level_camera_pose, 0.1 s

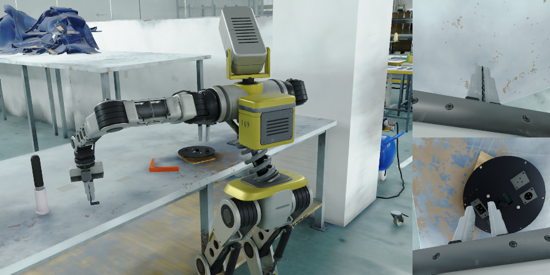R -28 550 1920, -5 99 -10, -93 -1 37, 24. L -433 602 1390, 4 100 2, 98 -4 20, 2. Base. Camera 649, -1 27 96, 100 3 0
R493638730495599490407499537024 L392650597504600502598496520002 B500500500

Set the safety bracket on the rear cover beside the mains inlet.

R489635726491597479425507566024 L398649608512599506596487527000
